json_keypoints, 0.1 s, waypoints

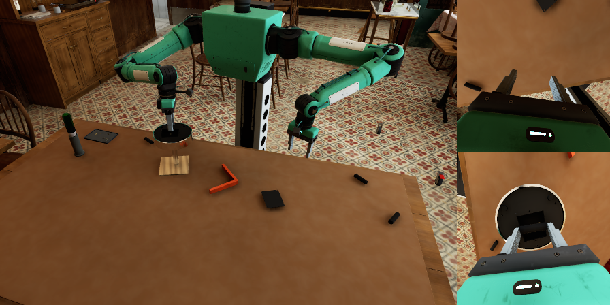R 553 -68 216, 12 8 -99, 82 55 14, 59. L 362 437 139, 0 0 -100, -19 -98 1, 72. Base. Camera 1391 670 864, -71 -39 -59, -48 88 0
{"right": {"points": [539.1, -78.6, 335.2, 520.7, -90.3, 210.8, 585.8, -46.7, 222.2]}, "left": {"points": [362.3, 437.3, 259.1, 353.4, 391.5, 139.3, 371.1, 481.9, 138.8]}, "base": [0.0, 0.0, 0.000]}

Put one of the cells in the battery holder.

{"right": {"points": [538.8, -78.0, 335.2, 523.9, -87.4, 211.6, 580.4, -48.5, 221.2]}, "left": {"points": [329.4, 475.9, 239.1, 320.1, 430.5, 119.2, 338.5, 520.8, 118.9]}, "base": [-0.5, -0.2, 0.000]}
